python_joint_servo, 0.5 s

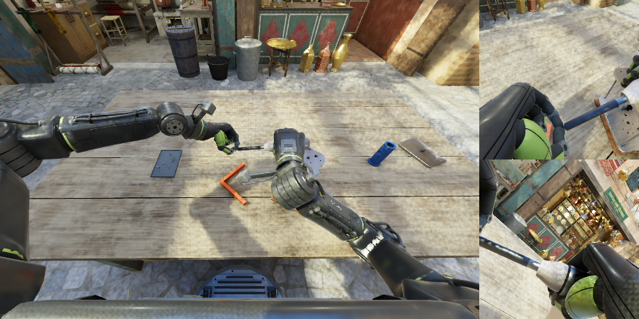R joints 31 24 -50 137 -26 -99 43, 465 -127 196, 59 -21 -78, 80 0 60, 0, tips 15 41 122, 21 47 124, 5 48 122, -12 47 122, -27 88 110. L joints 90 42 -99 104 89 -34 57, 478 10 163, -30 -56 -77, -93 35 10, 0, tips 17 -39 105, 19 -52 108, 7 -45 63, -11 -43 56, -22 -42 51. Torso joints 367. Base. Head 0 50. Camera 100 0 571, 64 0 -77, 0 -100 0
right.servo_j([0.545, 0.413, -0.875, 2.385, -0.456, -1.728, 0.749])
right.gripper.move(0.000)
right.move_thumb(0.015, 0.041, 0.122)
right.move_index(0.021, 0.047, 0.124)
right.move_middle(0.005, 0.048, 0.122)
right.move_ring(-0.012, 0.047, 0.122)
right.move_little(-0.027, 0.088, 0.110)
left.servo_j([1.565, 0.727, -1.720, 1.821, 1.551, -0.602, 0.995])
left.gripper.move(0.000)
left.move_thumb(0.017, -0.039, 0.105)
left.move_index(0.019, -0.052, 0.108)
left.move_middle(0.007, -0.045, 0.063)
left.move_ring(-0.011, -0.043, 0.056)
left.move_little(-0.022, -0.042, 0.051)
torso.move(0.367)
base.move(0.000, 0.000, 0.000)
head.move(0.001, 0.872)

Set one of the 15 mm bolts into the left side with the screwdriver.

right.servo_j([0.549, 0.408, -0.875, 2.384, -0.456, -1.736, 0.744])
right.move_thumb(0.023, 0.064, 0.112)
right.move_index(0.018, 0.024, 0.110)
right.move_middle(0.005, 0.046, 0.121)
right.move_little(-0.027, 0.088, 0.109)
left.servo_j([1.535, 0.770, -1.731, 1.911, 1.233, -0.511, 1.245])
left.move_thumb(0.019, -0.044, 0.103)
left.move_index(0.020, -0.048, 0.106)
left.move_ring(-0.011, -0.044, 0.056)
left.move_little(-0.021, -0.042, 0.051)
